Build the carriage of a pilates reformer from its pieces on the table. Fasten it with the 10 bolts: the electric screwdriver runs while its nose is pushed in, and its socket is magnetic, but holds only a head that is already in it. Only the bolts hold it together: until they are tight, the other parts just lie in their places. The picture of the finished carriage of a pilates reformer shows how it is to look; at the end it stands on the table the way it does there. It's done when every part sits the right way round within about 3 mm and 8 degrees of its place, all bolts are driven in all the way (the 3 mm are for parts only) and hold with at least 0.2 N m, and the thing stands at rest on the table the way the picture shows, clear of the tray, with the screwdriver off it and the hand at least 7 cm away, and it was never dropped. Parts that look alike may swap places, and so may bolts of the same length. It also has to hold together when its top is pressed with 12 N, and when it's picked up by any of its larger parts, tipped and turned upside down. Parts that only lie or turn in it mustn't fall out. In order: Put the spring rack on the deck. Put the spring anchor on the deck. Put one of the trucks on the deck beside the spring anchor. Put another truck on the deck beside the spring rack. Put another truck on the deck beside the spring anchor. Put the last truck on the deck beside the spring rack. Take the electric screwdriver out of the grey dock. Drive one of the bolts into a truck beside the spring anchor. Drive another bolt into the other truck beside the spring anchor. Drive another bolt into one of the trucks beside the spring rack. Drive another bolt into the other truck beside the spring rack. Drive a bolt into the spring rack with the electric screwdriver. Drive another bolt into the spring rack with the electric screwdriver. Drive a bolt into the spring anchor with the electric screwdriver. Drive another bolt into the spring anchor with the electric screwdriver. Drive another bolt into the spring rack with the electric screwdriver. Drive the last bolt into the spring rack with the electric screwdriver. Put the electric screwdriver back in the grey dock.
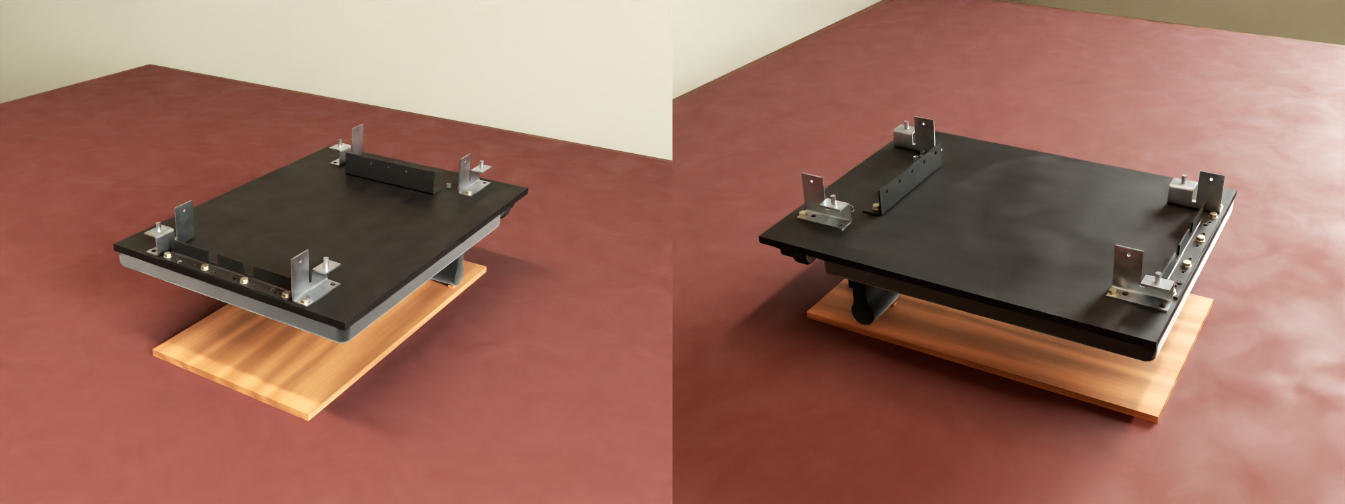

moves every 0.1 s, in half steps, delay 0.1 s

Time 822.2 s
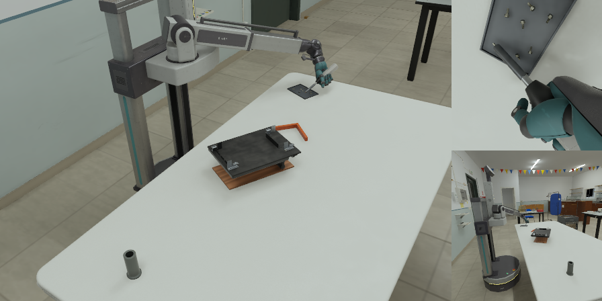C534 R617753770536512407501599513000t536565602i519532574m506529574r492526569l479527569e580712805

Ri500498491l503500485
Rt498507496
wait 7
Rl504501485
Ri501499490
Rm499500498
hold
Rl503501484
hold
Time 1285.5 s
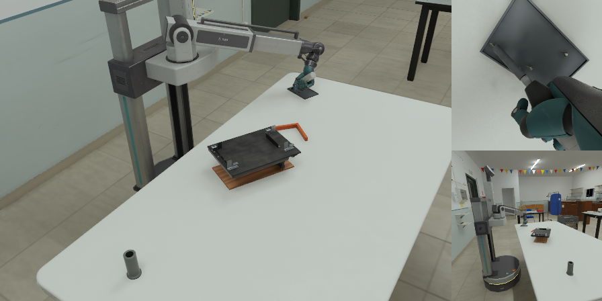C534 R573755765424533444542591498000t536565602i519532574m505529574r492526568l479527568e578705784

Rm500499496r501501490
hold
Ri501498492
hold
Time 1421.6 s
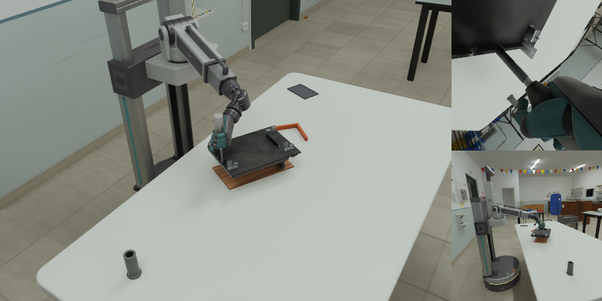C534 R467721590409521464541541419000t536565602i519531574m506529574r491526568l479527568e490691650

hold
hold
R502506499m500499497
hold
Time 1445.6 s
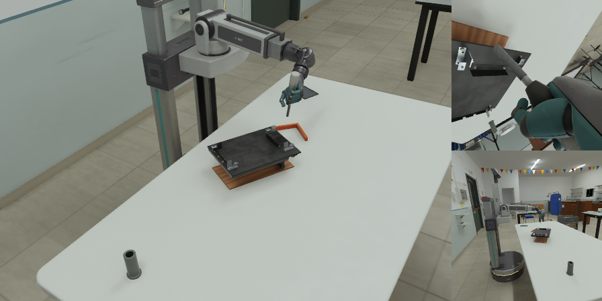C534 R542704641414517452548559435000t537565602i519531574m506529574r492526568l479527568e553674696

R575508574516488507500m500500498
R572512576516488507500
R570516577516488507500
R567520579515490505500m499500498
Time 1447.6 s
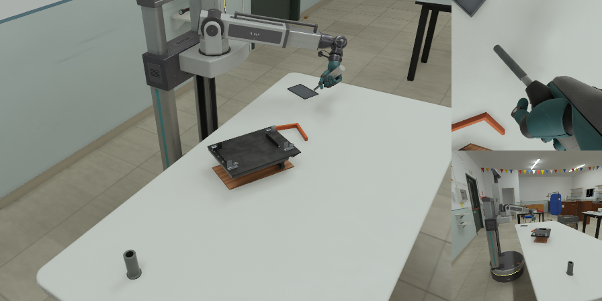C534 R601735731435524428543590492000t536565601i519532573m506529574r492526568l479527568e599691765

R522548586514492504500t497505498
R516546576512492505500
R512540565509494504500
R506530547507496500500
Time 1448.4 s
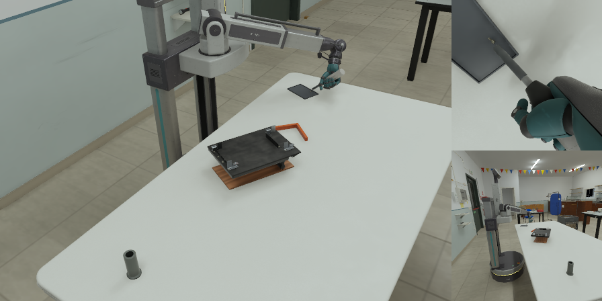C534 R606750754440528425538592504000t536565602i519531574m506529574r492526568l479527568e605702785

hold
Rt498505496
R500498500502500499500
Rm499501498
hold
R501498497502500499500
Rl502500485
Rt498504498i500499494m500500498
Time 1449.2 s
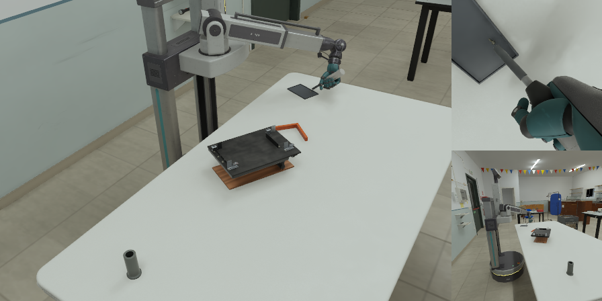C534 R606750754440528425538592504000t536566601i519531574m505529574r492526568l479527568e605702785

hold
Rl503501486
Rm501499498
hold
Rt498504498l503501485
hold
hold
hold
hold
Rl504501485
hold
hold
Rl503501485
Ri501499494
hold
hold
hold
hold
Rm499500498
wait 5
Ri501498494m501500497
hold
hold
Rm500500498
hold
hold
hold
Rt498504499r501502488
hold
hold
hold
hold
Rt497505497
hold
Rr500501488
hold
Ri500499493
Rt498505497
hold
hold
hold
hold
Rt498505496
hold
hold
Ri501498494
hold
Rt498504498
hold
hold
Rl502501485
Rt498503499
hold
hold
hold
Rl503501485
Rr500502488
hold
hold
hold
Rt497504498
hold
Rl503501485
hold
hold
hold
hold
R499502498i500499494
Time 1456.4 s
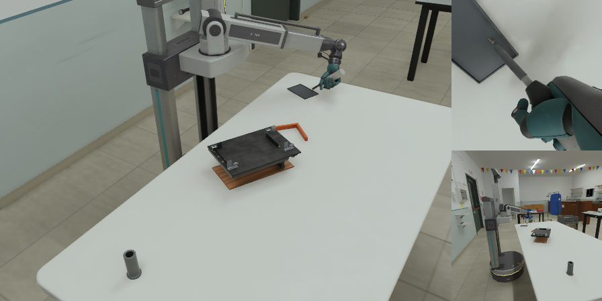C534 R606750754440528425538592504000t536565602i519531574m506529574r492526568l479527568e605702785

R498508497t498504498
R498510497
R501508497i501499494m500500499
R501504497l504501485
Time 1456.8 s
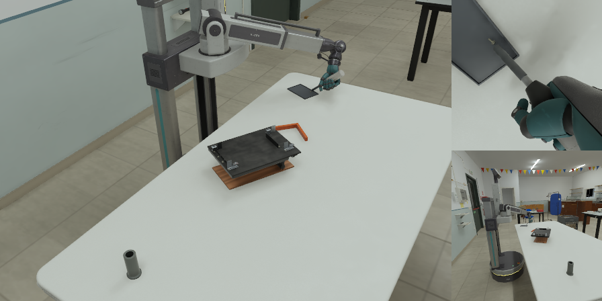C534 R606751754440528425538592504000t536565602i519532573m505529574r492526568l479527568e605704784

hold
Rr499501488
Rl503501485
Rl504501484
hold
Rr500501488
hold
Rt498504497m501500498l503501485
hold
hold
Rm500500498
Rr501501488
hold
hold
Rt498504499
hold
hold
hold
hold
Rt498504497m499500498
Ri501498494l503501485
hold
hold
hold
hold
Rm501500498r500501488
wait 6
Rm500499498
hold
hold
hold
hold
hold
Rm500500498
hold
hold
Ri500499494
Rt499504498
hold
R500500500
R495502503i501499494
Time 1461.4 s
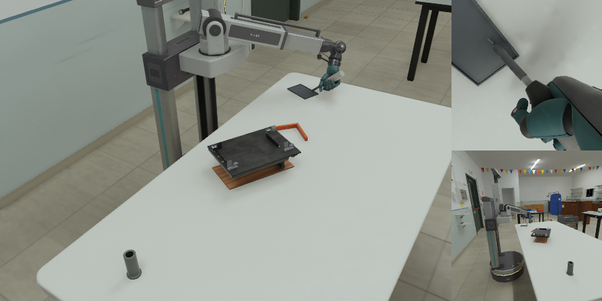C534 R606752754440528425538592504000t537565602i519531573m506529574r492526568l479527568e605704784

R490504506m499501498
R491502505
hold
hold
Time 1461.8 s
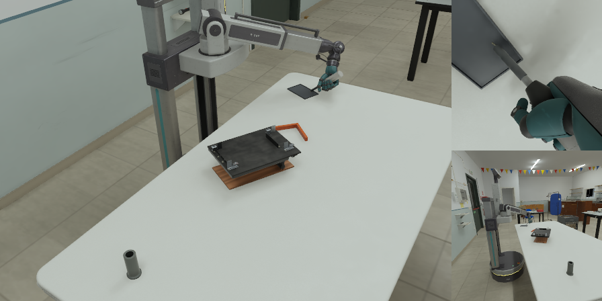C534 R605753755440528425538592504000t537565602i519531573m505529574r492526568l479527568e603705785

hold
Rt498505498m501500498
hold
Rr500502488
Rl502500485
Rt497505497
Rm500499497
Rl503501485
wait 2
Rm500500498
R501500497l503501485
R501504497
R499506498
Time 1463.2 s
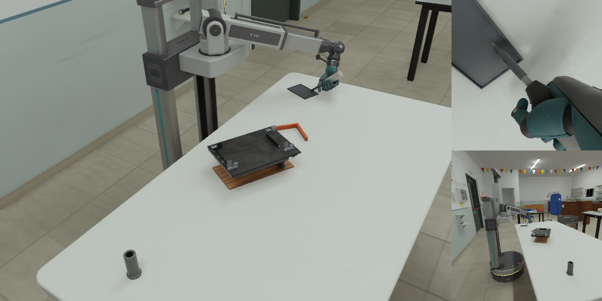C534 R605753755440528425538592504000t536565602i519532573m506529574r492526568l479527568e603705785

R499506498
R500504500
R502502499
Ri500498495
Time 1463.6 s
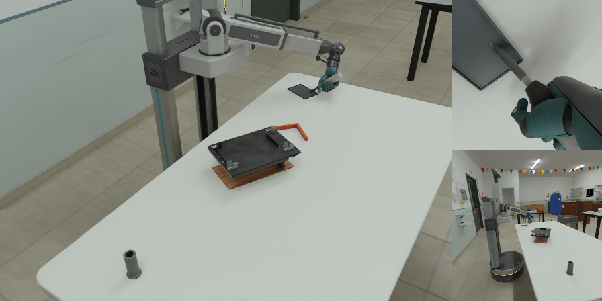C534 R605754755440528425538592504000t536565602i519532573m506529574r492526568l479527568e603706785

hold
hold
hold
hold
hold
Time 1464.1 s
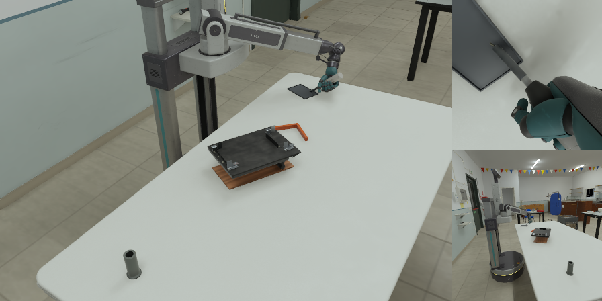C534 R605754755440529426538592505000t536565602i519531574m506529574r492526568l479527568e604706785

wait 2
Rl504501485
hold
Ri501499494
Rl504501484
hold
Rr500501488
Rt498504496
hold
Rl503501485
Rt498504498
hold
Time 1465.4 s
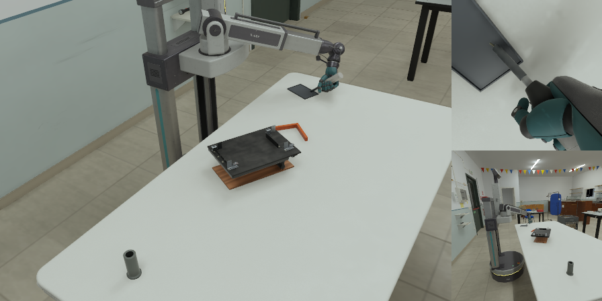C534 R605754755440529426538592505000t536566600i519531573m506529574r492526568l479527568e604706785

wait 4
Rt498504499i501499495
hold
hold
hold
Rl503501485
hold
Rt497505497
hold
Rm500500499
hold
R499500498t498505497
R494500497499506498500r501501488
R485500497499514498500
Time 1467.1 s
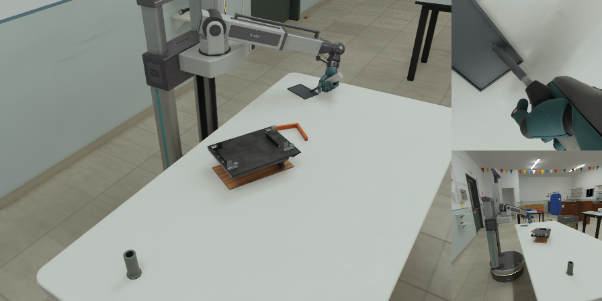C534 R605754755439529426538592505000t536565602i519531574m505529574r491526568l479527568e604706785

R479500496499520498500
R476498495499522498500
R476500498499524498500
R474500499499526498500
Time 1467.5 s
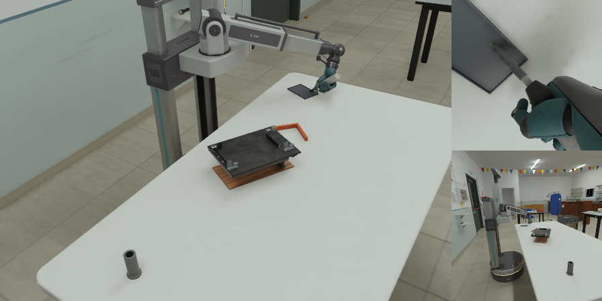C534 R600754755429529435538592499000t536565602i519531574m505529574r492526568l479527568e603706782

R472500500499528498500
R472498500497528499500m500500498
R480500502497518499500
R492500502499504498500t498505497
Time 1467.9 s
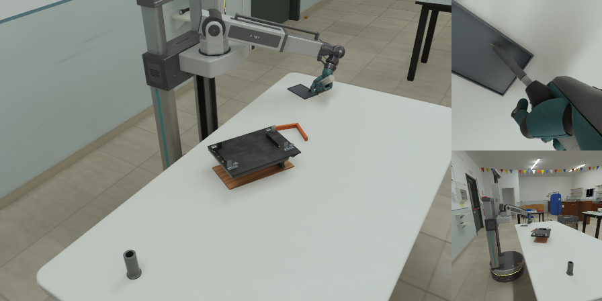C534 R593754756418528450537593492000t536565602i519531574m505529574r492526568l479527568e602706778

R498500508499496498500i500499495
R498500513499492498500
R493500516
R488500516
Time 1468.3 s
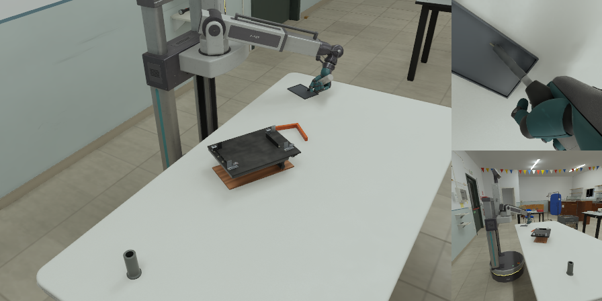C534 R593755758420529448538592493000t536565602i519531574m505529574r492526568l479527568e601706780

R485500518497500499500r500501487
R485498518
R485498518
R487500517
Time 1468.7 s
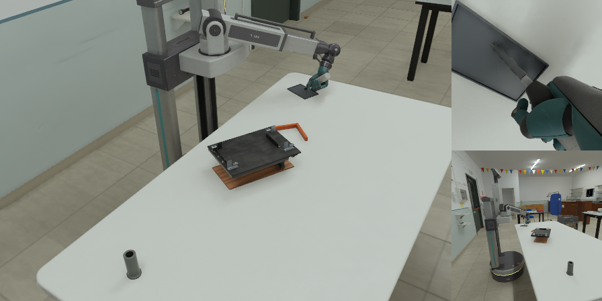C534 R589754763420529448538592493000t536565602i519532574m505529574r492526568l479527568e598706784

R487500517m500499498
R487500517
R487500517i501499495
R488500516
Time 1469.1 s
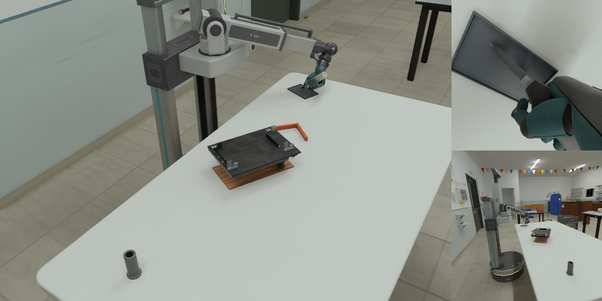C534 R586754767420529448538592493000t536565602i519531574m505528574r492526568l479527568e595706787

R487500514
R487500514
R489500513
R491500512m501500498
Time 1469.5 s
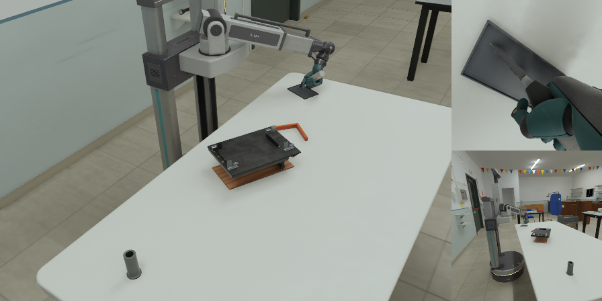C534 R584755770420529448538592493000t536565602i519531574m505528574r492526568l479527568e593706790

R495500507
hold
hold
Rr500502488
Rt498505496m500501498
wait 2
Rm499500498
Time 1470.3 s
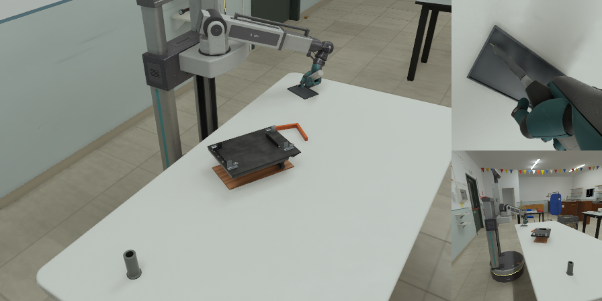C534 R583755772420529448537593493000t536566600i519531574m506529574r492526568l479527568e591706792

Rt498505498
hold
Rt498504498
hold
Rt498505498
hold
hold
Rm501500498
hold
hold
Rm500499498
hold
hold
Rt498506496
hold
hold
Rm500500498
hold
hold
hold
hold
Rr501501488
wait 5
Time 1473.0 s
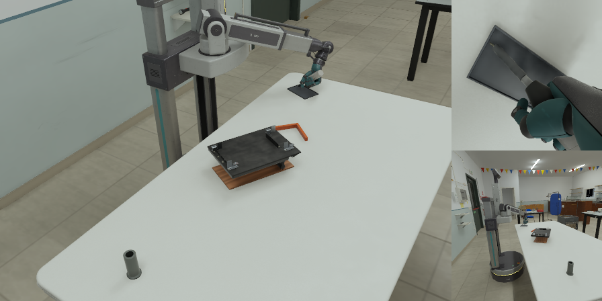C534 R583755772420529448537593493000t536565602i519531574m506529574r492526568l479527568e592706792

hold
hold
hold
Rr500501488
Rl503501484
Rm500501498
hold
hold
hold
Rm500500498
hold
Rt497505497
hold
hold
hold
Rm500499498
hold
hold
Rt498505497
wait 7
Rm500500498
hold
hold
hold
hold
hold
hold
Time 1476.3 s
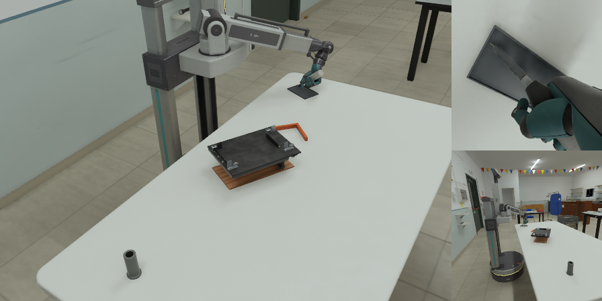C534 R583755772420529448537593493000t536565602i519531574m505529574r492526568l479527568e592706792

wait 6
Rt498504498
hold
R499498498
R497498502
R498502501504500502500
R501512495514500508500
R506520490521500513500
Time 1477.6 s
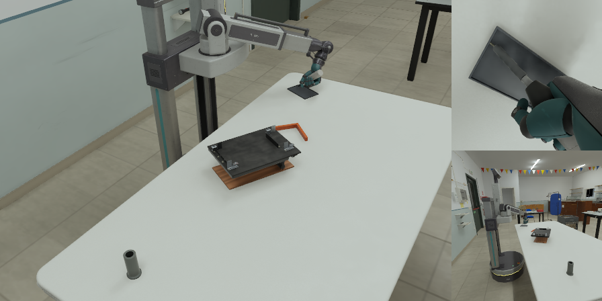C534 R582755772419528448537593494000t536565602i519531574m505529574r492526568l479527568e591706792

R506524490525500516500
R507522492523496508500m500501498
R507516496520490491500
R503506498511490487500
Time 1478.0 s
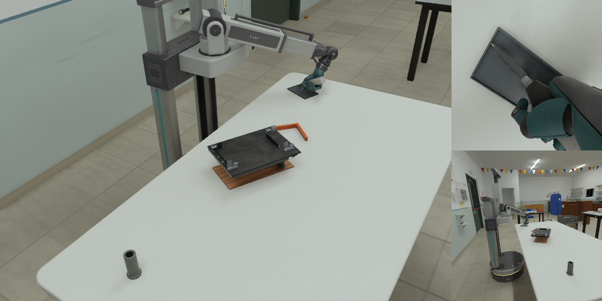C534 R584759771417529453527596511000t536565602i519531574m505529574r492526568l479527568e596710785

R497496499497502502500m500500498
R494492501487512517500i500498494
R493490504483514523500
R495492503
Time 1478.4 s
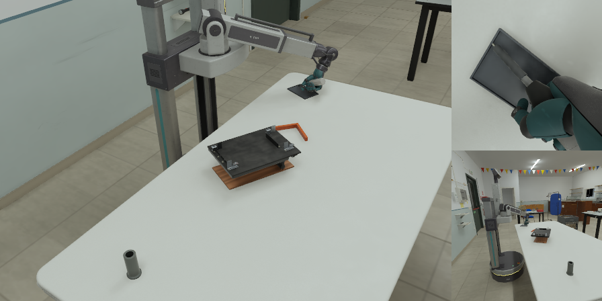C534 R584760771416528454526596511000t536565602i519531574m505529574r492526568l479527568e597710784

R500500500500496496500
R502504496505490485500
R503500494
R506492490501496495500i501499494
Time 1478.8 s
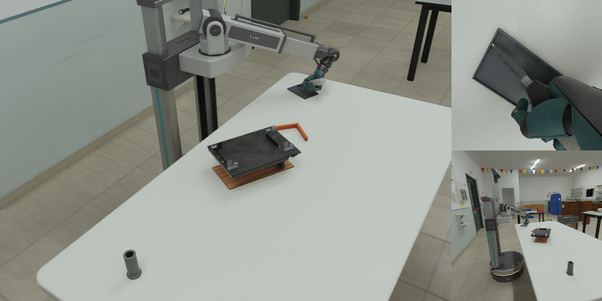C534 R583759771415526454525596510000t536565602i519531573m505529574r492526568l479527568e598711785

R511484482m500499498
R513480479499500498500
R513480479
R510484485
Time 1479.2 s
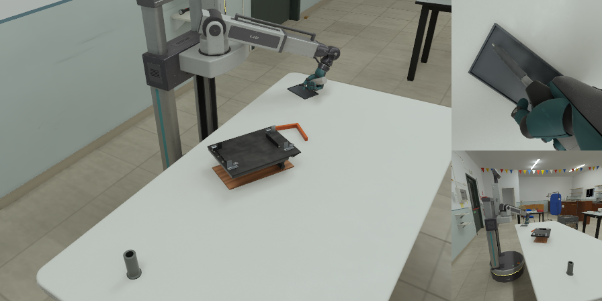C534 R585757768416528453526596511000t536565602i519531573m505529574r492526568l479527568e598708782

Rl504501484
hold
hold
R501498497
hold
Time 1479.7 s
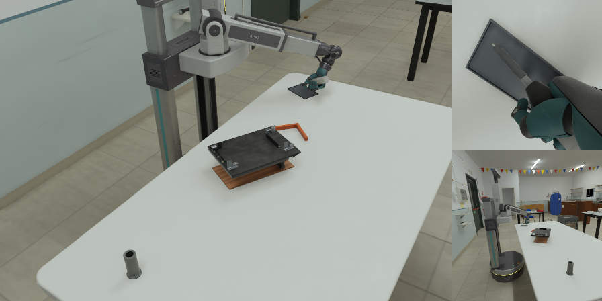C534 R587755766416528453526596510000t536565602i519531573m505529574r492526568l480527568e600707781

Rt499505497i501499495
Rl503501485
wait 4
Rr500502488
hold
Rm501500498
Rt498505498
hold
hold
Rt497505497m500500498
Ri500499494
hold
hold
